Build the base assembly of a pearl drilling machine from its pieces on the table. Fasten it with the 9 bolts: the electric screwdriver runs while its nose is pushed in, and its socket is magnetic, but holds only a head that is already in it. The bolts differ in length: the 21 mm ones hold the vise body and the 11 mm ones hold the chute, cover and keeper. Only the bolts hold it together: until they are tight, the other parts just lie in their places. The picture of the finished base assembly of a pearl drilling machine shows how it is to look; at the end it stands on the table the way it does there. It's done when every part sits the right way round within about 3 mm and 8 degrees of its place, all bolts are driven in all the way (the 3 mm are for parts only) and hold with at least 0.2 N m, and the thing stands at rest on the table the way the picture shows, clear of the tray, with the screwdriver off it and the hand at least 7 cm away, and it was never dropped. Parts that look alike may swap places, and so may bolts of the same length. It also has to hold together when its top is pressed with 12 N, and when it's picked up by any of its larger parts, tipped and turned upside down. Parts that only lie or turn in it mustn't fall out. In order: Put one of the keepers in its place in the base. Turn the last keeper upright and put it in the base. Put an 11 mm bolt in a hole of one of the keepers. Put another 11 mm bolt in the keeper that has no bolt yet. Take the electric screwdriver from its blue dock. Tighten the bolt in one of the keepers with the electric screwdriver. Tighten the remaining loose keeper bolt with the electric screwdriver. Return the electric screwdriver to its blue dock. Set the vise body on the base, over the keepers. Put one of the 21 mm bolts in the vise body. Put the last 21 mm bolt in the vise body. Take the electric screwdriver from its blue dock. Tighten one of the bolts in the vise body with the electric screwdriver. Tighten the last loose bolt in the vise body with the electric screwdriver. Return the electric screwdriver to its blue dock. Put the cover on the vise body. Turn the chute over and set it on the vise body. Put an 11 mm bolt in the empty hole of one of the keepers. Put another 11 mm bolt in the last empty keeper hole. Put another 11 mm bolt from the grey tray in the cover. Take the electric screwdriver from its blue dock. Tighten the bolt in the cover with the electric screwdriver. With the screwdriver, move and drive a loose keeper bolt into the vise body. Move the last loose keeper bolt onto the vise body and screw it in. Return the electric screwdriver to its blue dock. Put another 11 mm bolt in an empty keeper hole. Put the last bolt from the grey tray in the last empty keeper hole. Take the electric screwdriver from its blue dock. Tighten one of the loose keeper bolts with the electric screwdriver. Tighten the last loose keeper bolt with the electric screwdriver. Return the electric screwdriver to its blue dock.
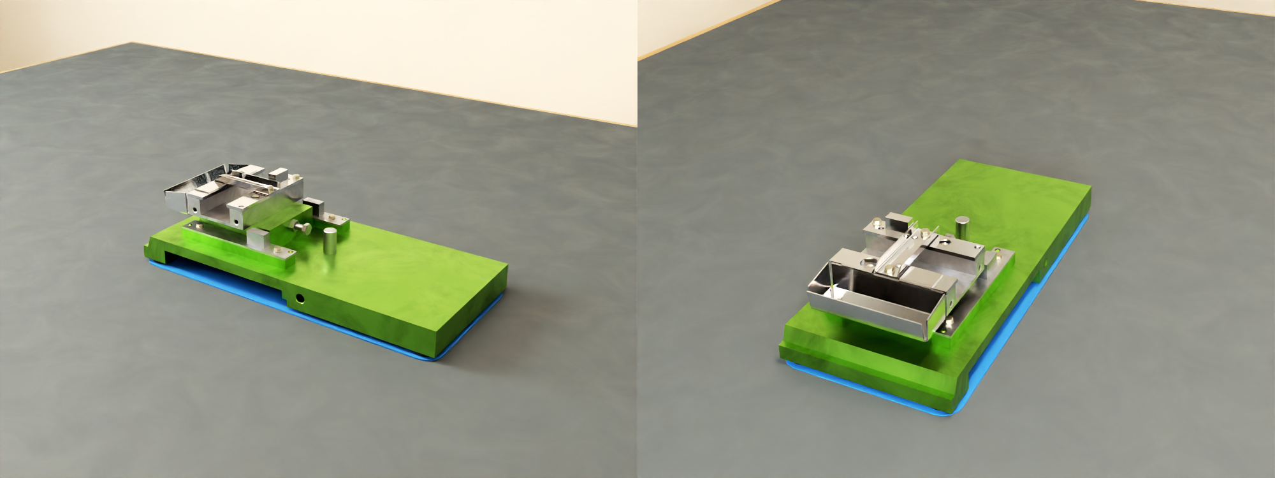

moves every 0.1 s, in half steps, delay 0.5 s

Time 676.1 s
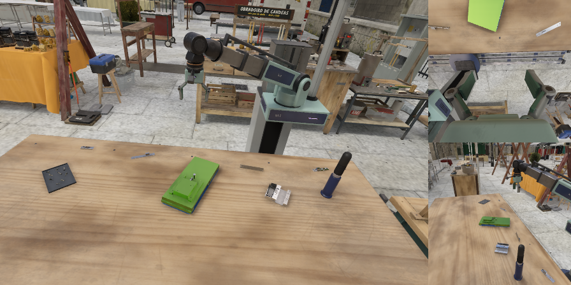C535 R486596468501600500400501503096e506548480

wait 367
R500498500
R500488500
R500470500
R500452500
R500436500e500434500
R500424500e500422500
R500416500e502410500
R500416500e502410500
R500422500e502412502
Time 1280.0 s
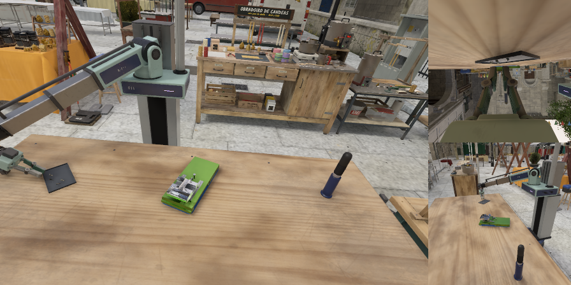C535 R334661410586551496505499600011e303624430

hold
hold
hold
hold
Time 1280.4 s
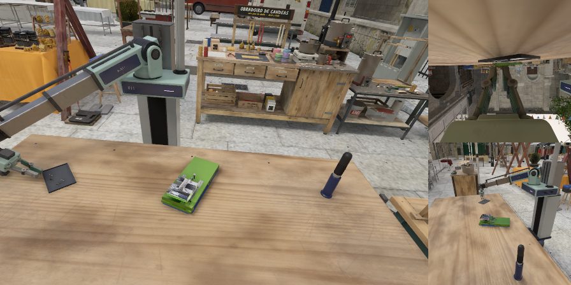C535 R332662410588547494508499600011e298627431

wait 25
R502500498
R510502497
R522502495
R538504496500502500500
R550506497
R552512497
R544516497
R528520496
R514518497
R506514498
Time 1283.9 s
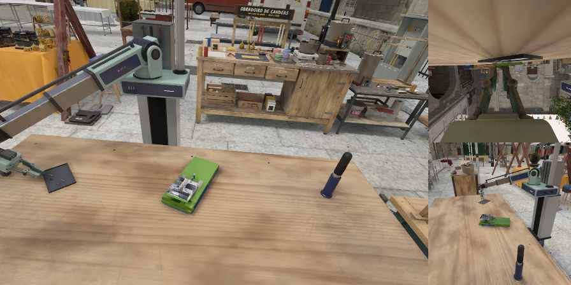C535 R335662409588547493508499600011e301628431

hold
hold
R500502500500500500489
hold
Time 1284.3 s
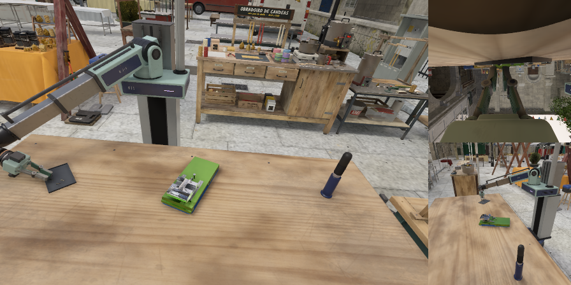C535 R342664409588547493509499600011e308629431

hold
hold
hold
hold
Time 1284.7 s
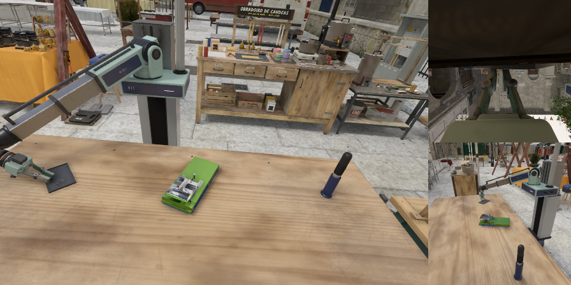C535 R343666409588547493509499600011e308631431

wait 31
R500498500
R500488502
R504474502
R520458503500498504500
R542448502502496508500
R574446502501492514500
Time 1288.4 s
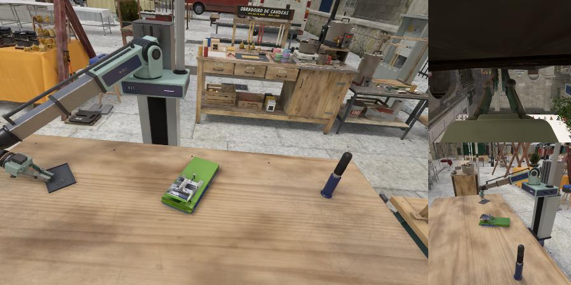C535 R343666409588547493509499600006e308631431

R600448504501490518500
R620452501501488522500
R630452502500486526500
R634456500500484528500
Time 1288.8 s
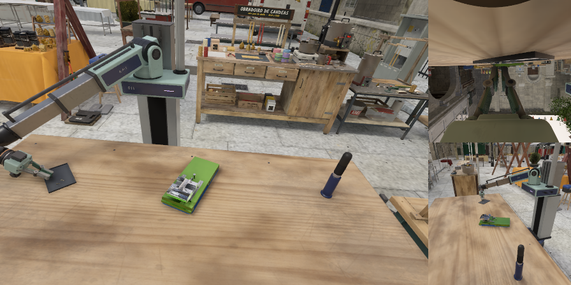C535 R344662409588548493508499600006e309628431

R638462502498482532500
R640470502498482534500
R642476502496480534500
R642478502496480536500
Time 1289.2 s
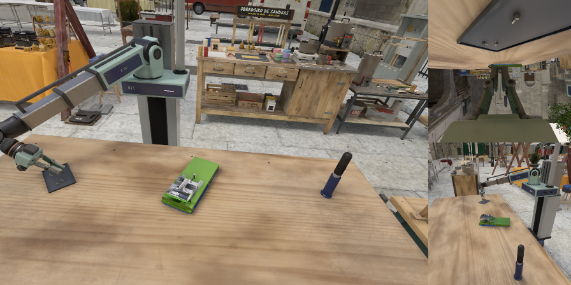C535 R360653409582557498503499600006e324616430

R642480502494480538500
R640480502494478538500
R640480502492478538500
R640482500492478540500
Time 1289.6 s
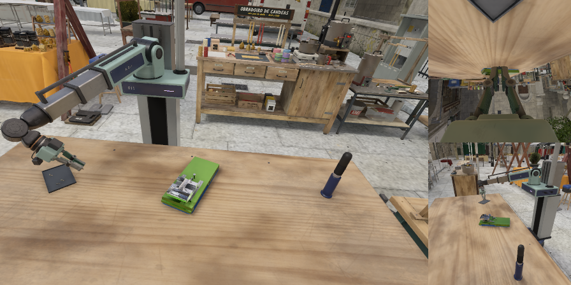C535 R382647409571570506493499600006e349604428

R642484500490478539500
R644488503488478539500
R644490505486476537500
R642492504486478537500
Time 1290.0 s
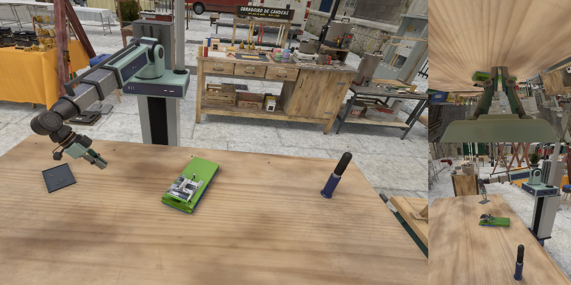C535 R404644409554584511482499598006e377594427

R642492502484478537500
R642492500484478535500
R644494499482478533500
R644498499484480531500
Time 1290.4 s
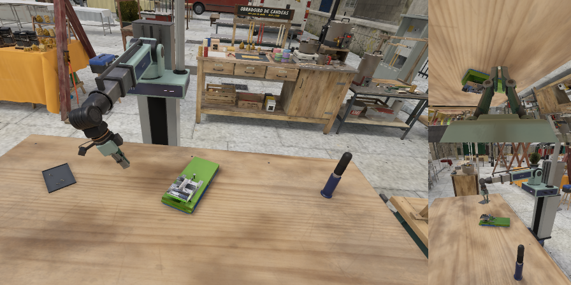C535 R427642409532594512470498595006e406587427

R644500501482480531500
R644504501482482529500
R642508500482482527500
R640516500485484523500
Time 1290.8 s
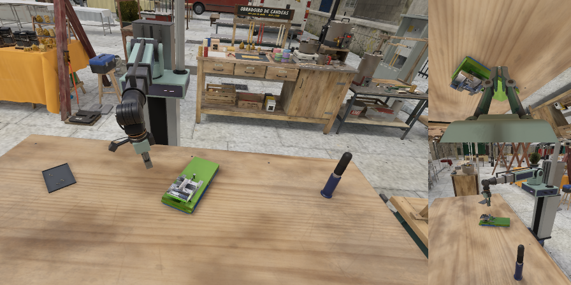C535 R452640410509599506457499590006e442582431

R632524498485484521500
R618532501487486517500
R598540502489490513500
R570550502493492510500
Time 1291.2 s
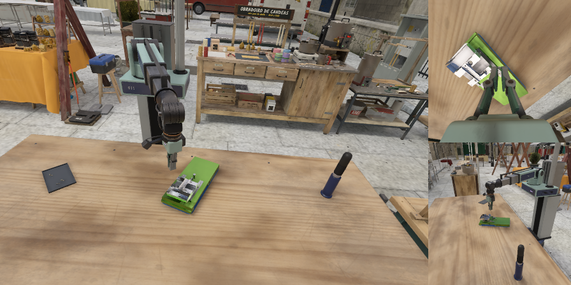C535 R472641410494600497449499586006e463582433

R544554501496494506500
R522550501
R510538501
R504522502
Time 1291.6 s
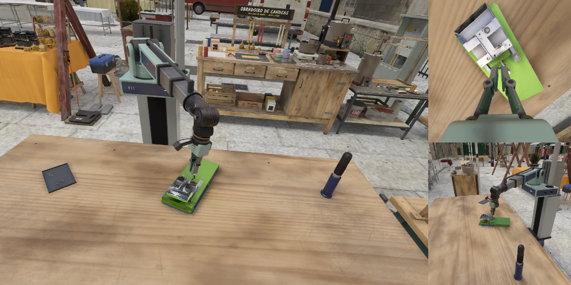C535 R493645409482598488442499582006e487586436

hold
hold
hold
hold
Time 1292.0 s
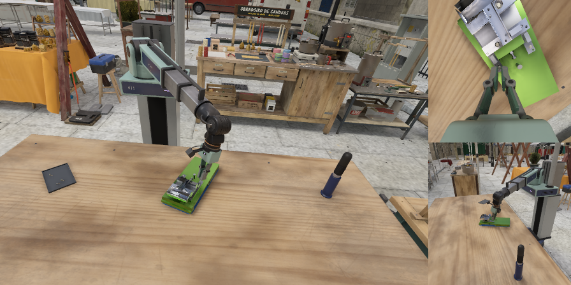C535 R500653409479597485440499580006e498594438

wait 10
R502504498
R502506498
R502508498
R502508498
R500506500
R500506500
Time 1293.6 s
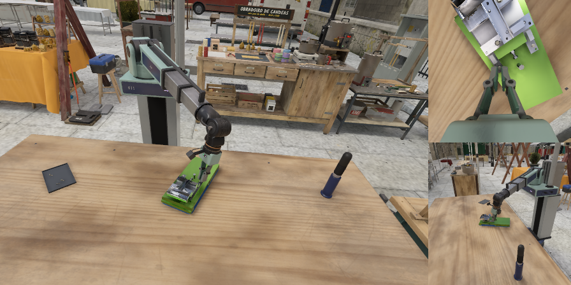C535 R501655410479597485440499580006e498596438

R498506500
R498506500
hold
hold
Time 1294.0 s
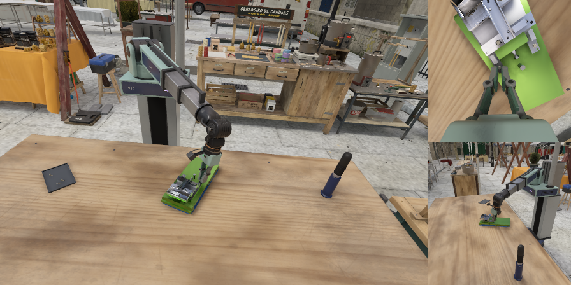C535 R501656409479597485440499580006e498597438

hold
hold
hold
hold
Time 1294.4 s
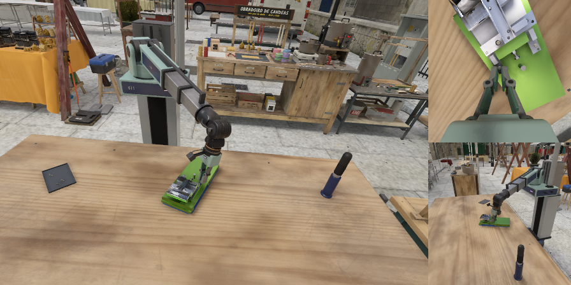C535 R501656409479597485440499580006e498597438

hold
hold
hold
R500504500
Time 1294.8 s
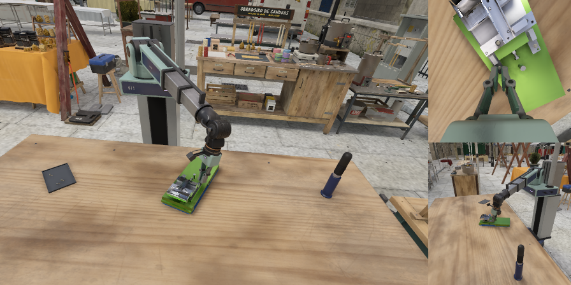C535 R501656409479597485440499580006e498597438

R502502500
R502502502
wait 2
R500502502
R498502502
R498502500
R496504500
hold
R496504498
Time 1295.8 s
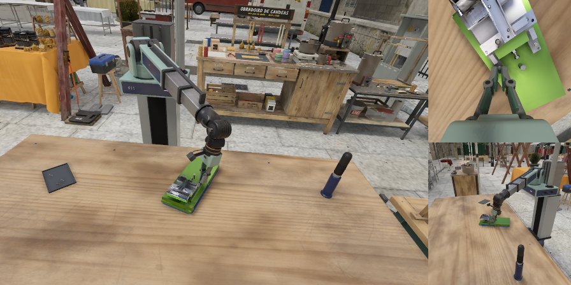C535 R501656410479597485440499580006e498598438

R494504498
hold
R494504496
R496504496
hold
R498504496
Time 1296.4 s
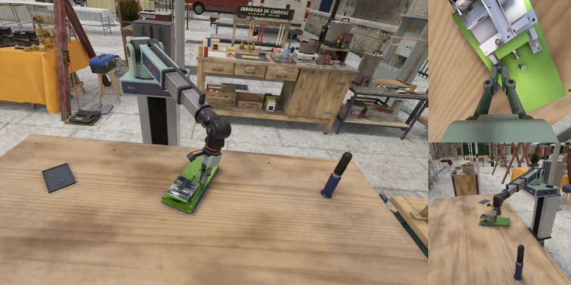C535 R501657410480597485439499580006e498598438

R498504496
R500506498498500502500
hold
R500506498
hold
R498504500
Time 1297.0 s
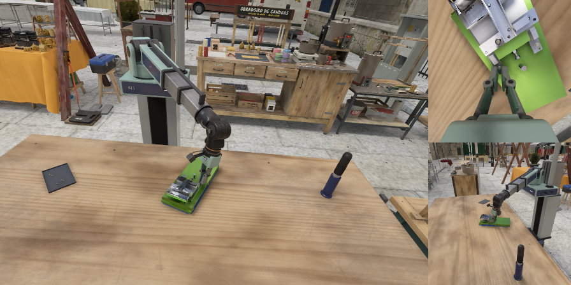C535 R501657410480597486440499580006e498598437

hold
R496504498
hold
hold
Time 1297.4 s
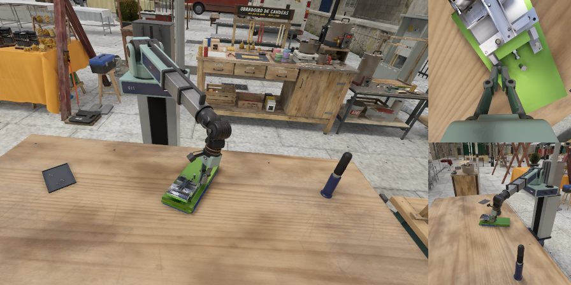C535 R501658410479597485440499580006e499599438

hold
hold
hold
hold
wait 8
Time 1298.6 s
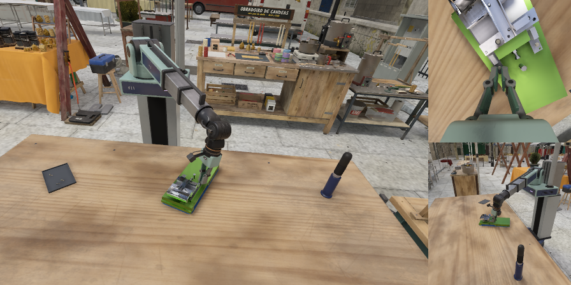C535 R501658410479597485440499580006e498599438

hold
hold
hold
hold
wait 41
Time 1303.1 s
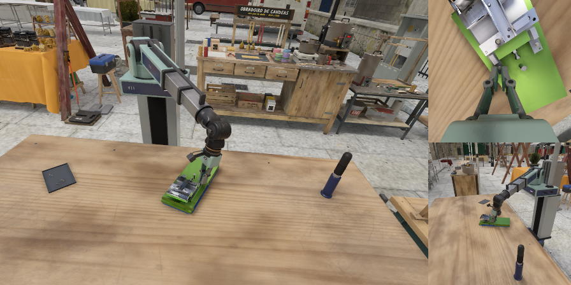C535 R501658410479597485440499580006e498599438

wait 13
R498502498
R498502498500500502514
R498502498500500502505
hold
hold
R500502498
R500492500
R498478500
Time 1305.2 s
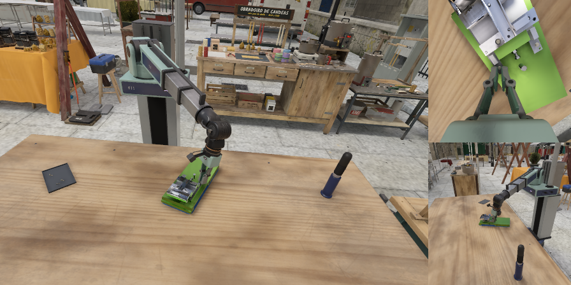C535 R501657410479597485440499580007e498599438

R490456501500500498500
R476438503502500496500
R444436503504502494500
R410446503506502492500
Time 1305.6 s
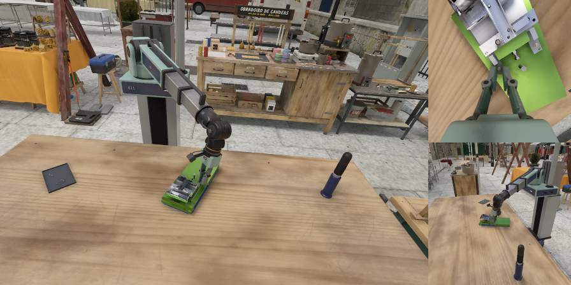C535 R501657410479597485440499580011e499599438

R380464505507502490500
R361480506509502490500
R353494507509502488500
R349502507509504488500
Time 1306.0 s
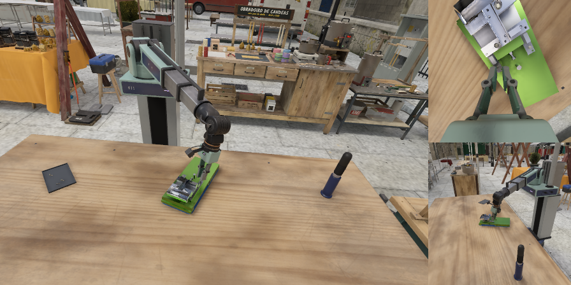C535 R499651410480597486440499580011e497594438

R349506507509506488500
R349508507509508488500
R351510505509510488500
R351514505509512488500
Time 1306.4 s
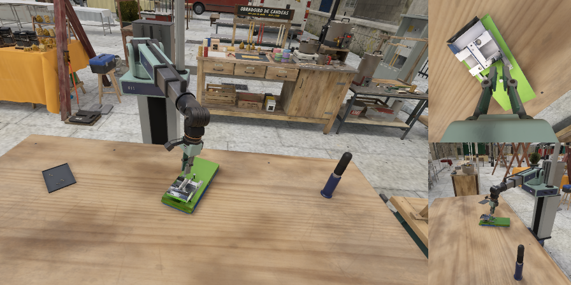C535 R480645410485598490440499580011e480587438

R353516507509514488500
R353518507509516486500
R353518507509518485500
R353520505509520483500
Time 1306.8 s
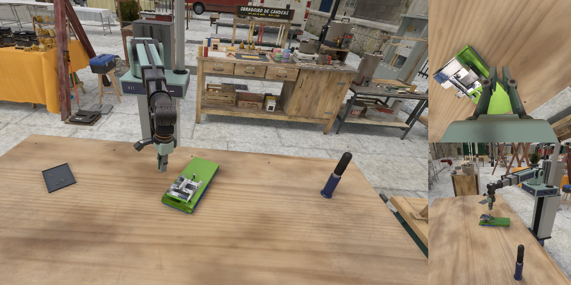C535 R457646412491600495443499582011e456587438

R353522507511524481500
R353524509511526479500
R353524511512528475500
R353524509512528471500
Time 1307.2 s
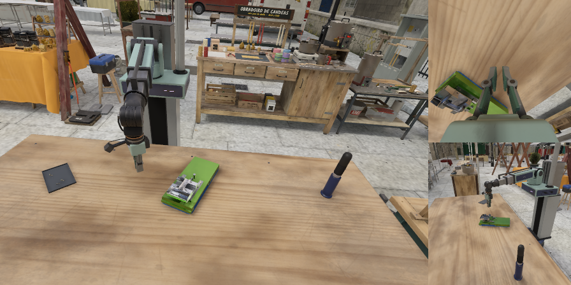C535 R433648413499600500449499586011e433588437

R351522507512530467500
R349522505512530463500
R349522507510532459500
R351522507511532453500
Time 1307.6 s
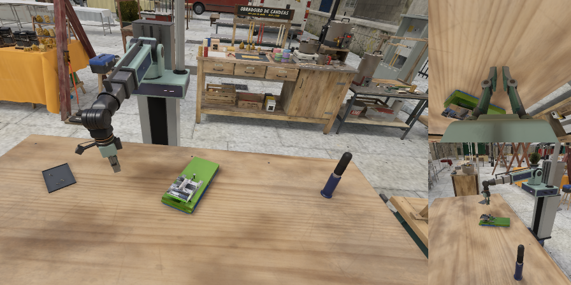C535 R410652414511599505461499592011e409591436

R353520505507534448500
R354518503505532444500
R356516501503532442500
R356512501501530442500
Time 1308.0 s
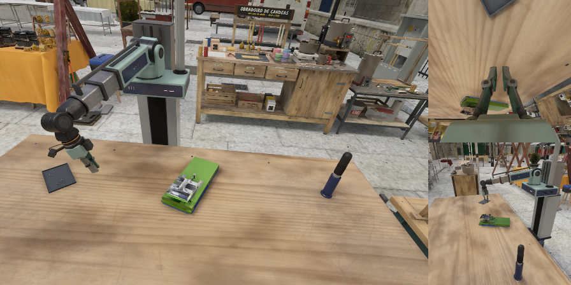C535 R386655415530595508476499597011e380596434

R364512502499528446500
R374512503499524450500
R392510504496520458500
R408508503496516466500
